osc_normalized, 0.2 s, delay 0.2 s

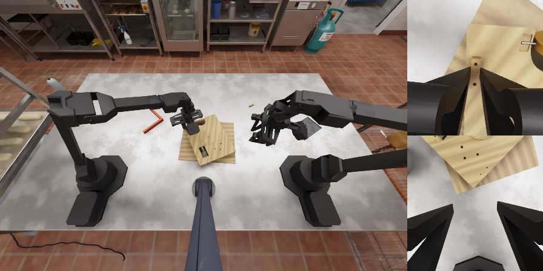R 169 -189 961, 9 24 -97, 94 -34 0, 46. L 293 84 816, -2 5 -100, 39 -92 -5, 8. Head 0 60. Camera -93 0 1412, 50 0 -87, 0 -100 0

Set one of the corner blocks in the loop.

[0.000, 0.000, 0.000, 0.000, 0.000, 0.000, -0.41, 0.002, -0.003, -0.009, 0.000, 0.000, 0.000, 1.00, 0.000, 0.000]
